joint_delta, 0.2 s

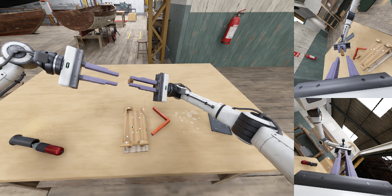R joints 61 21 -74 56 4 76 -156, 513 43 1021, -21 88 42, 73 -14 67, 16. L joints 63 55 -47 99 -61 62 -89, 517 115 1032, 20 -87 -44, -75 15 -64, 28. Torso joints 290. Base. Camera 153 -3 1264, 73 -2 -68, -3 -100 0

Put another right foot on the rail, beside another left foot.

R497501501503503496501494 L491485497501490481488500 B500500500
